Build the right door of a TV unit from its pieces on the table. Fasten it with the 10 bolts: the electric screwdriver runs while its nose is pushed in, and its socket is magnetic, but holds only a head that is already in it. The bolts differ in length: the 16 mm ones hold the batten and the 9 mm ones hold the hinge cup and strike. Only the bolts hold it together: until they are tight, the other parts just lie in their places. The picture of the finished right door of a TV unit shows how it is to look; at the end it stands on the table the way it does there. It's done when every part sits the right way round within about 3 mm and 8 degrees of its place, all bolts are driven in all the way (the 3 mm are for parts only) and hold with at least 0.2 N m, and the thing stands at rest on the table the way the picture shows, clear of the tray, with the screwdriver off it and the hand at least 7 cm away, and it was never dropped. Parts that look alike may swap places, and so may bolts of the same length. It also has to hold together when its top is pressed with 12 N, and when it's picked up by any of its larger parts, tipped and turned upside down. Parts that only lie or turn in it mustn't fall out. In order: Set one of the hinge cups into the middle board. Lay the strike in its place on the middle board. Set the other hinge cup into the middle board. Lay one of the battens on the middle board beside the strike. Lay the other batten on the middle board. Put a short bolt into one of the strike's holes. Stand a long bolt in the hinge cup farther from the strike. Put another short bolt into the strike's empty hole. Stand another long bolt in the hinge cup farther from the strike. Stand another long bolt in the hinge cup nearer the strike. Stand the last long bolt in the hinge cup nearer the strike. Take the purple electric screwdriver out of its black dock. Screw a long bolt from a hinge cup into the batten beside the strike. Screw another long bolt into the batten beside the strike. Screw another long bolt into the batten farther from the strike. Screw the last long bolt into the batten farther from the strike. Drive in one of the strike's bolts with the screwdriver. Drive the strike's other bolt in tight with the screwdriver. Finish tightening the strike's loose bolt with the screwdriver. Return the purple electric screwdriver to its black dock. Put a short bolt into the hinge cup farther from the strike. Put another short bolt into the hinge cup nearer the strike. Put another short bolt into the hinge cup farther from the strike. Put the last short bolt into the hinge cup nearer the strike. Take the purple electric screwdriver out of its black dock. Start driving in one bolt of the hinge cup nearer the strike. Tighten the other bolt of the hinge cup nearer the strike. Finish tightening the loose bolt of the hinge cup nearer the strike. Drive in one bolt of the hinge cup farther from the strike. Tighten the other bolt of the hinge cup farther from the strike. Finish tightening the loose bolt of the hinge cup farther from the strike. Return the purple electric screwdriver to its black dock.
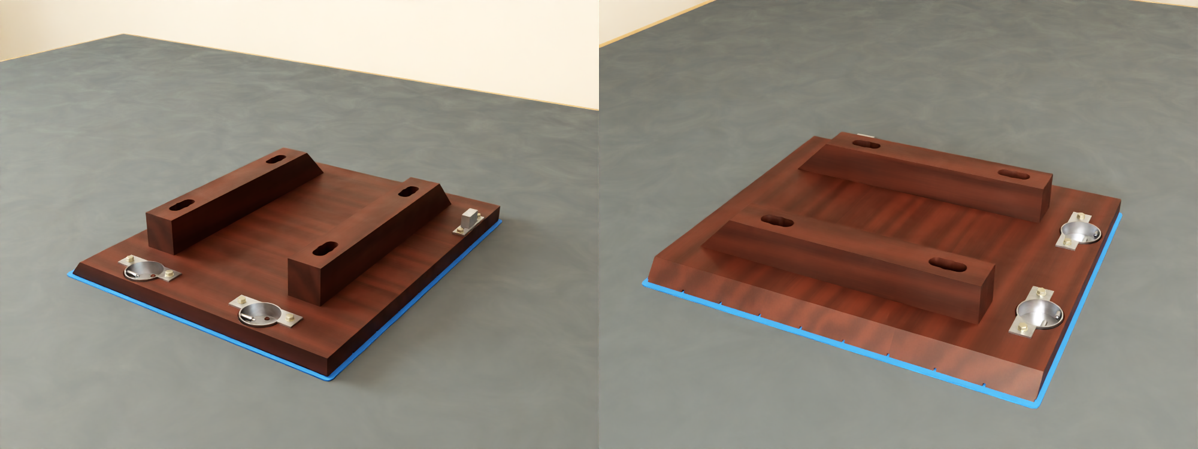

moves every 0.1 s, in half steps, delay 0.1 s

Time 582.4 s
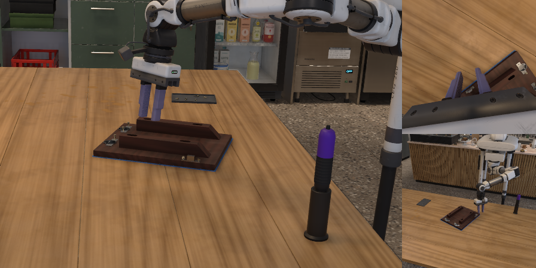C519 R475617614490599490423499564030e550538566

R520512600518472490500
R522512602518472492500
R520512600518472492500
R518514602518472492500
R516514600518472494500
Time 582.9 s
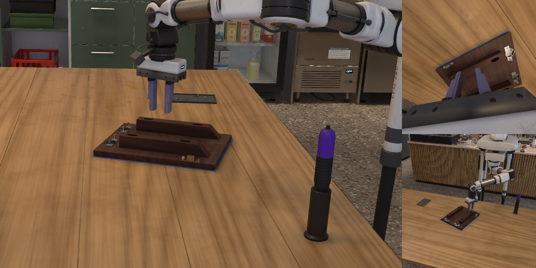C519 R481620640501600504409499542030e541543574

R516514598518472494500
R516514598520472496500
R518516598520472496500
R520516598520472498500
R520516598520472498500
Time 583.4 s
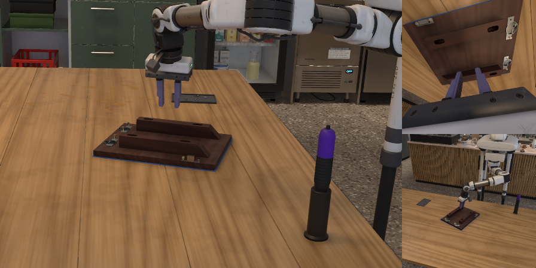C519 R485624666503598521401500517030e534549582

R520516600520472500500
R522518600520472502500
R524516600520470502500
R524516600520472502500
R520518600520472504500
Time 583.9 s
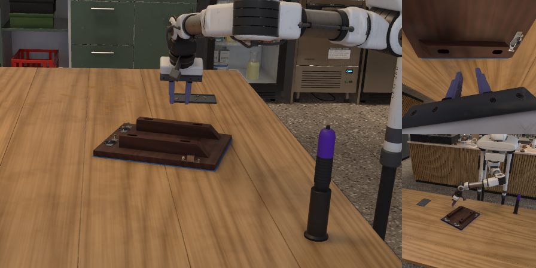C519 R491628692496593537400500491030e529554590

R518518602520472506500
R514514602520470506500
R516514600518472506500
R520516598518472508500
R520516598518472510500
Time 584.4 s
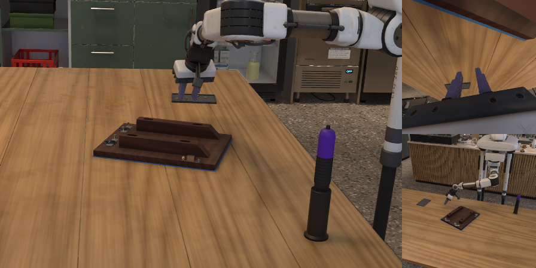C519 R496632718482585549406500465030e523557604

R518512600518470510500
R516512600516470510500
R516512598516470512500e496558588
R514512598516470514500e500548598
R514510600514472514500
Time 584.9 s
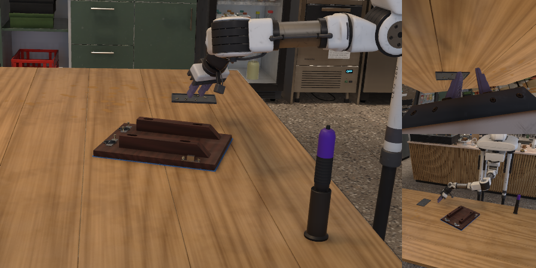C519 R502636744462575554418501443030e520570625

R514514600514472514500
R514512596514470516500
R516514596512470516500e537542617
R518510596510472516500e545522625
R518510590508474516500e547496625
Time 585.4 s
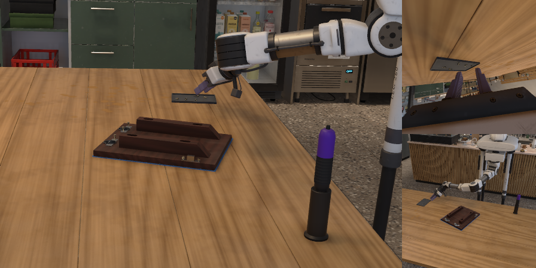C519 R506640770441563551435501424030e525583653

R518514576508476514500e551482617
R511508558506482512500e546474595
R505502542504486510500e537474569
R500500522
R498498508
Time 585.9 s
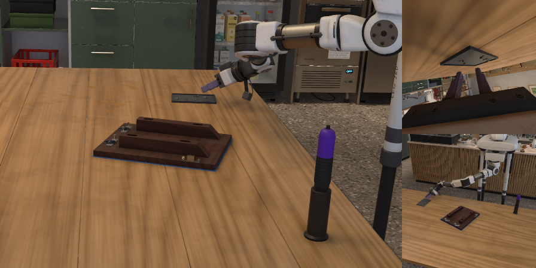C519 R510643788426553543450500413030e537580680

hold
hold
hold
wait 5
R500500500502500500500
hold
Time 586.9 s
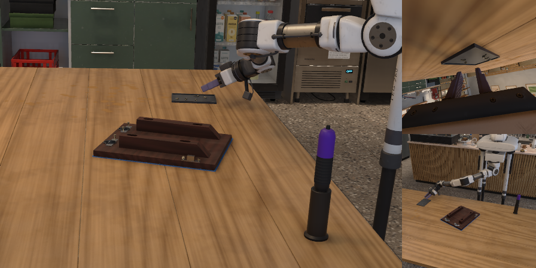C519 R510642789426552542451500413030e538579682

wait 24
R500500502500500500490
R492506506e508492512
R484512512500498500482e515488524
R476518521500496500500
R476524523e525504531
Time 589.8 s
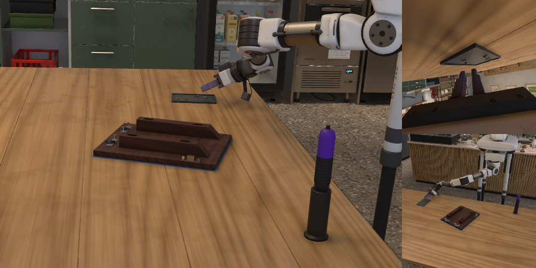C519 R508643791425552542451500413012e540578684

R478520518
R484514510e514496518
R488514504
R492508504500500500500
R496506500
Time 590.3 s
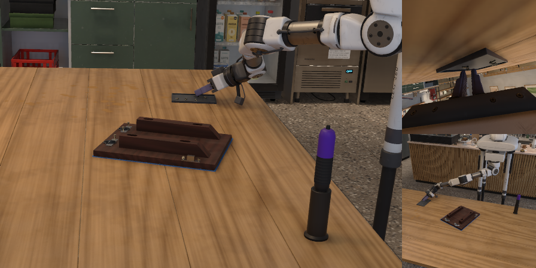C519 R503648795425552541452500412012e544578689

R498502500
hold
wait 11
R500500500500500500488
hold
hold
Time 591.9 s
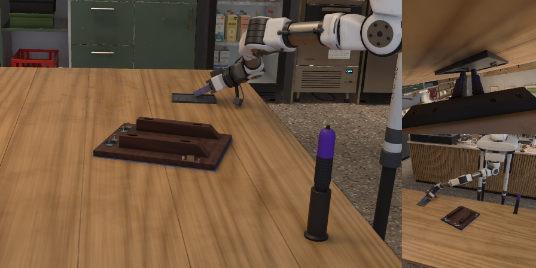C519 R503649795425552541453500412012e545579689

hold
hold
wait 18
R500490500
R500474498
R494462480496504494500
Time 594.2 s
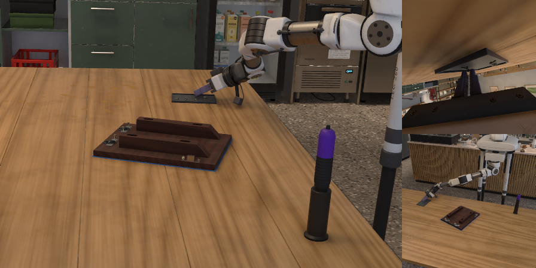C519 R503648795425552541452500412006e544579689

R485460454494510488500
R473462431490518482500
R466470419488522480500e432438401
R462476411486522478500
R462478407484522478500
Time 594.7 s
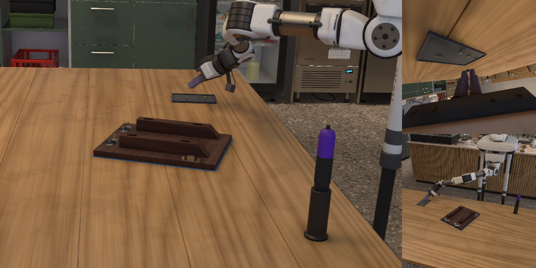C519 R497639780437563545441500419006e531567673

R462470409482524478500
R466470411482524478500
R466470411480524478500
R466472407480524480500e488452424
R466474407480526480500
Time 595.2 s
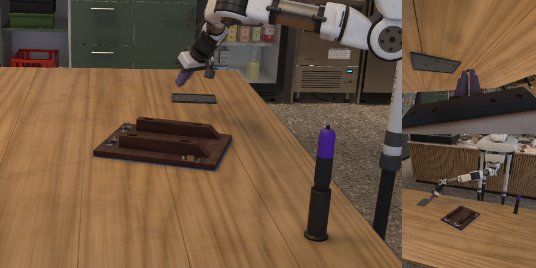C519 R488631757460580544426500433006e523553649

R464476405478526480500
R462484405476524483500
R460486407476524485500
R460492409476526485500
R460498407474526485500
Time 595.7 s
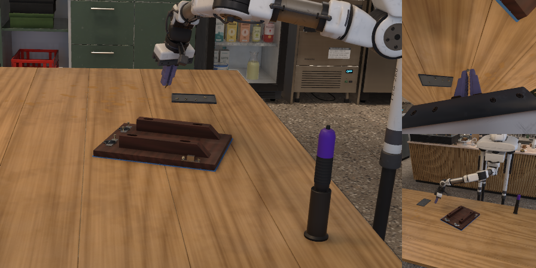C519 R478626732481593533413500451006e521549632

R462502405474526487500
R466500403474526489500
R466500401472524491500
R466506401472524493500
R464514403472524493500
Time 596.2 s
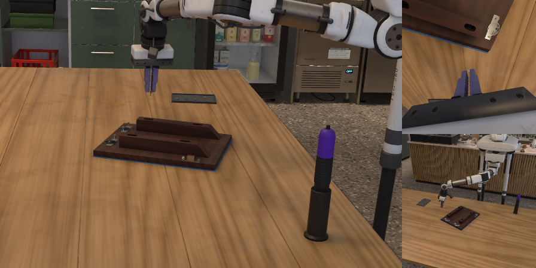C519 R468626707497599512404500472006e521551627

R462518403472524495500
R462518403472526497500
R464516399470526497500
R462516401470524499500
R460518405470524499500
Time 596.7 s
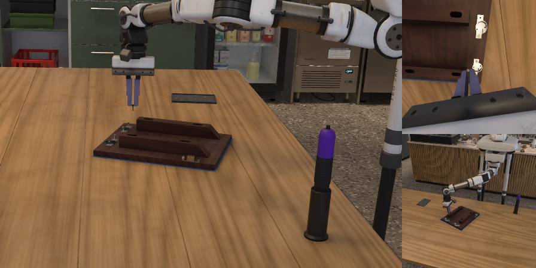C519 R459630681501599487400501495006e520552626

R460518409472524501500
R464516415474522503500
R468518423476520503500
R473524433480518502500
R483532454486512502500
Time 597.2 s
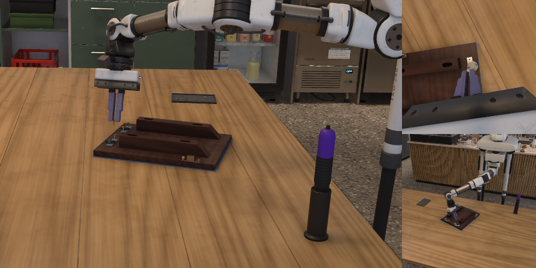C519 R449635659496594465401501514006e520555626

R495534476492506502500
R502524494
R502510500
hold
R500500500
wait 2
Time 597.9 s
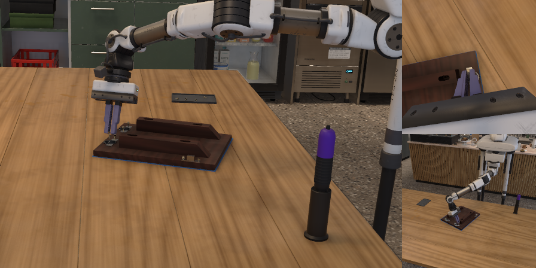C519 R448641654493592461402500519006e520558625

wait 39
R500504500500500502500
R500508500
R500510500502500504500
R500512500
R500510500502500504500
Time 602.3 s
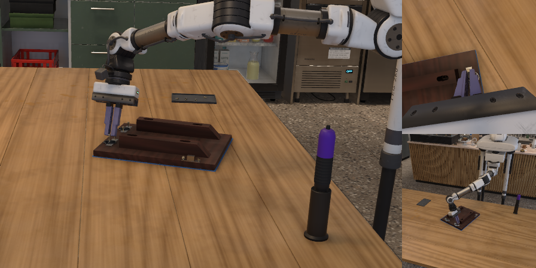C519 R448642654491592462402498518006e520558625

R500510502
R500506502500500502500
R500504502
R500504500
R500504500
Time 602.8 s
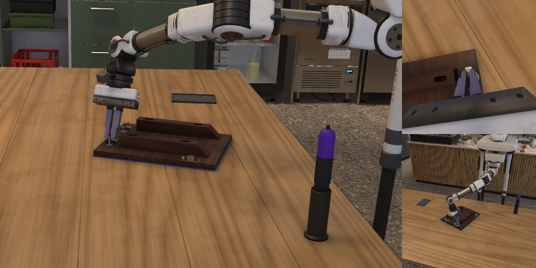C519 R448644654490592462402497518006e520558624

hold
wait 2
R500502498
R500502500
R498502500
hold
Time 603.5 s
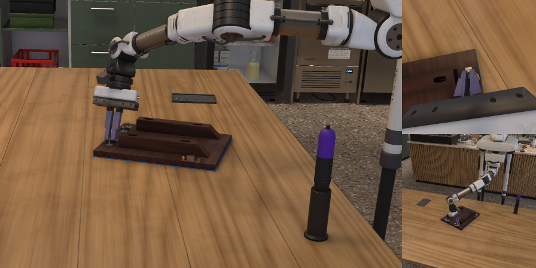C519 R448645654490592462402497519006e520559624

R500502500
hold
hold
R502502500
hold
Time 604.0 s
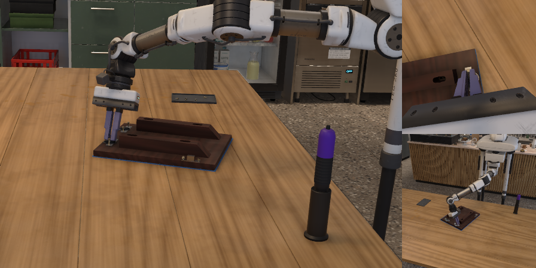C519 R448645654490592462402497518006e520559624

R500502500
hold
R500502498
hold
R500502498
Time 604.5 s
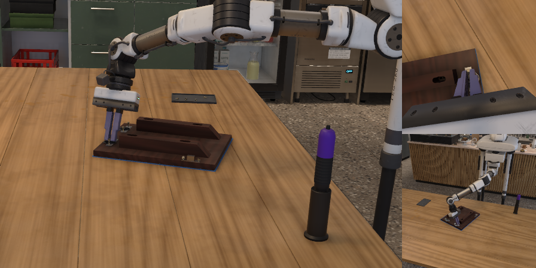C519 R448645654490592462402497519006e520559624

R500502500
R500504500
hold
hold
hold
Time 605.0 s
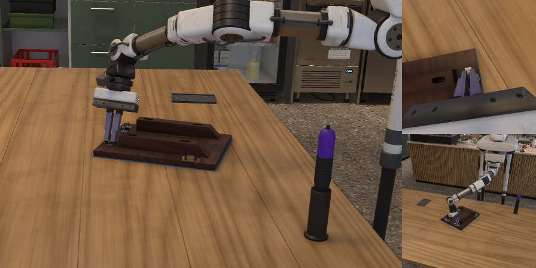C519 R448646654490592462402497519006e520560624

hold
hold
hold
hold
hold
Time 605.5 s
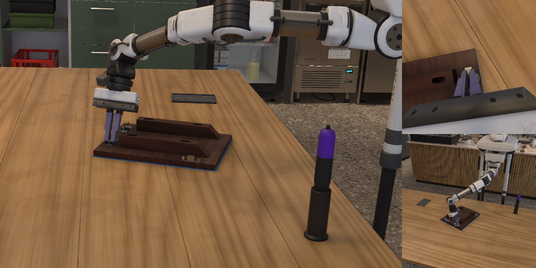C519 R448646654490592462402497519006e520560624

hold
R500502500500500500514
R500502500500500500512
hold
hold
hold
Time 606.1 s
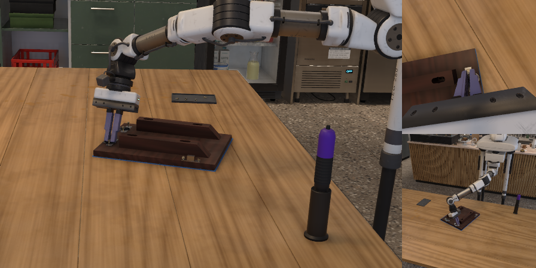C519 R448646654489592462402496519011e520560624

hold
hold
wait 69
R500492500
R500478504
R500460506
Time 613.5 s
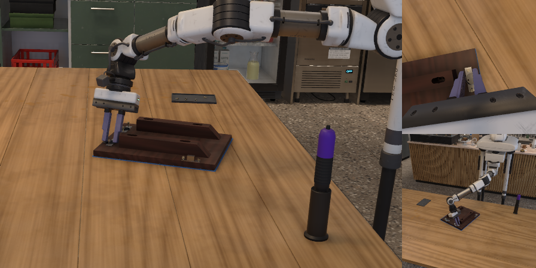C519 R448646654490592462402497519018e520560624

R500442504
R500438500
R500450496
R500470496
hold
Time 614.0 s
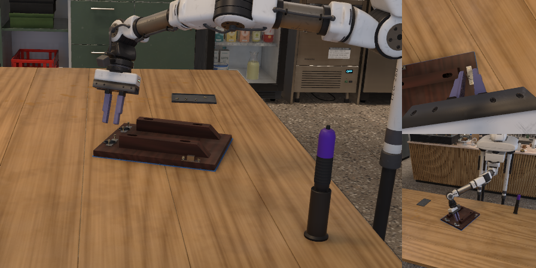C519 R448633655489592462402496519018e521552623

hold
hold
hold
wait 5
B500497503
B499492509
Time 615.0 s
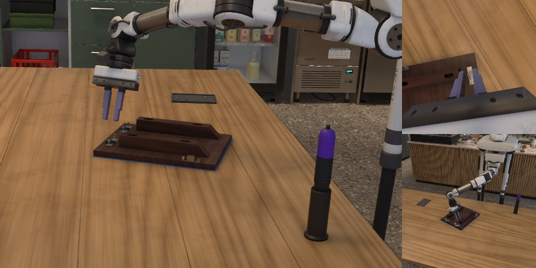C519 R448631654490592462402497519018e521551622

R500500500 B497485517
B496479524
B496472531
B495467537
B495463542
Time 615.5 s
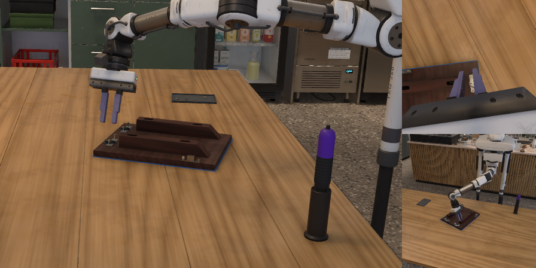C519 R447631647493592461401496511018e522551621

B495460545
B495458547
B494457548
B494458547
B494459546
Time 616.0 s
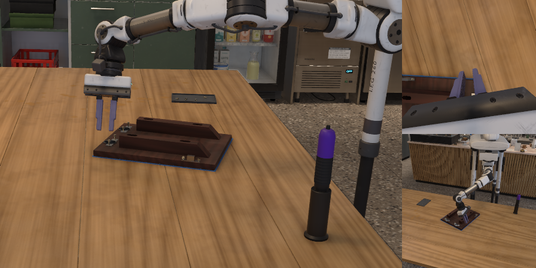C519 R448631631499592461400497494018e526551618

B495462543
B495466539
B496471533
B496476527
B497482520
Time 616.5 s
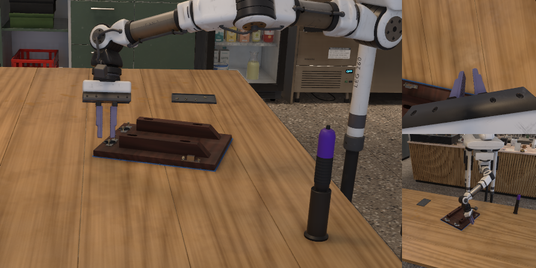C519 R450631618505592461402496480018e530551616

B498489512
hold
hold
hold
hold
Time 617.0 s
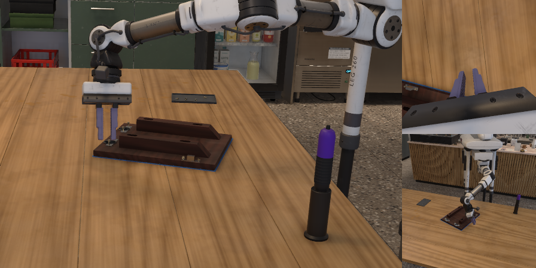C519 R451631615506592461403497477018e531551616

hold
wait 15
R504498498500500500540
R518494490502502500540
R534486479504506500540
R549480467506508502540
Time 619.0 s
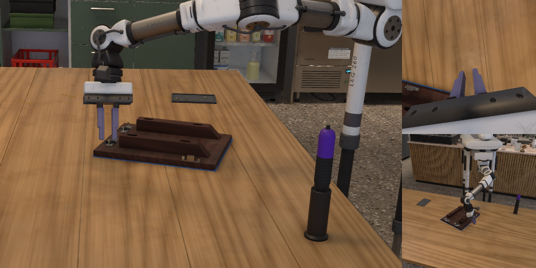C519 R452631615506592461403497478018e532550614

R563476459508510502540
R577472452508512500532
R585470450508512500500
R587468448510512500500e593462430
R585466446510514498500e598482428
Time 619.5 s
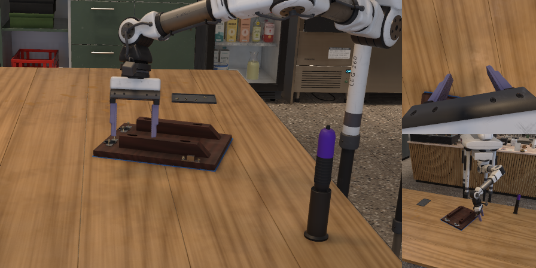C519 R470624604501594467401496487078e549538596

R585466442510514498500e603496430
R583468440508512500500e607506436
R581472442508512500500
R577470444510512498500
R577468446510512498500e597496468
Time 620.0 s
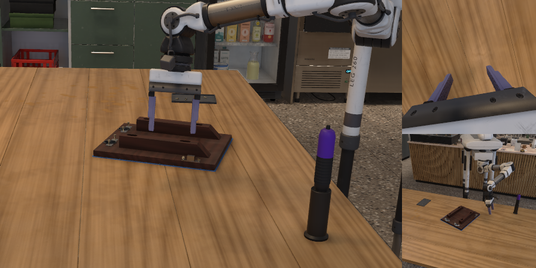C519 R491616589497597474400497498078e576536579

R581468444508512498500e601516468
R581466444508514498500
R581466444508514498500
R583468448510512498500
R587470450510512496500
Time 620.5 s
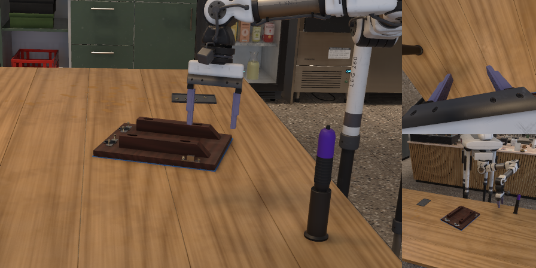C519 R512607575496598482401498511078e603536573

R587470450508512496500
R587468450508512498500
R587466448508512498500
R587468446508514496500
R585470446508514496500
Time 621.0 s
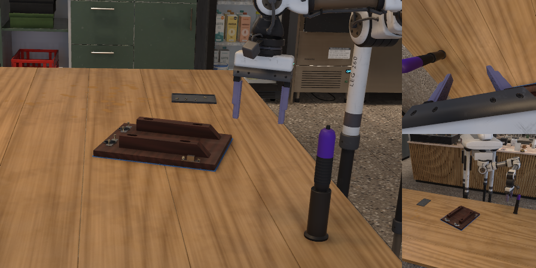C519 R534599561496599490402498521078e626535574

R581474448510512496500
R579476448508512496500
R573488452508512496500
R563508461506510496500
R545524473504506498500
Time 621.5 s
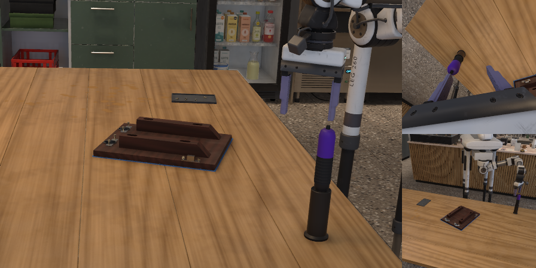C519 R555592548498600498406499533078e642537578

R524532489
R506530498
hold
hold
hold
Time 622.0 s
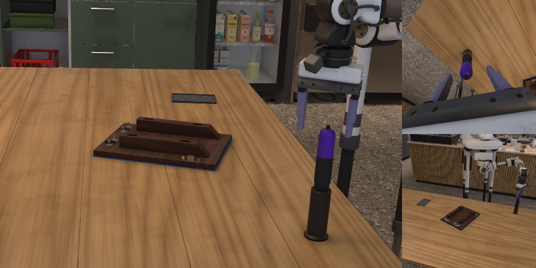C519 R561599544499600500407499536078e645540579

R500500500
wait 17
R500500500500500500467
R502508500
R504522500
R506536498
R506546498
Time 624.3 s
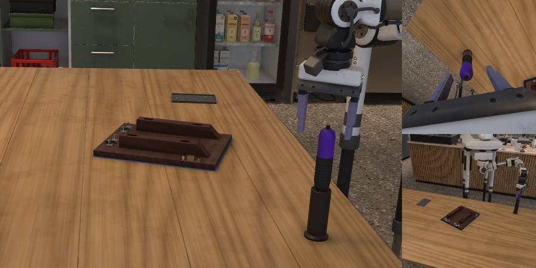C519 R562601544499600500407499536070e646541579

R506546498
R506542498
R506536500
R502530500
R500520500
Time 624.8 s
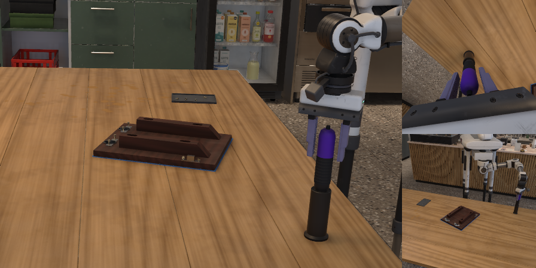C519 R563612544499600500407499535045e647547578

hold
hold
hold
hold
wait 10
R500500500500500498460
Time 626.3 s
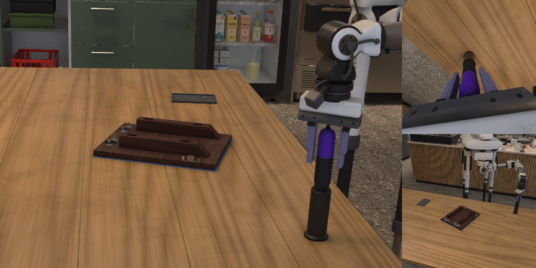C519 R563614544499600500407499535045e647548578

R500500500500500498460
R500500500500500500460
hold
hold
R500500500500500500466
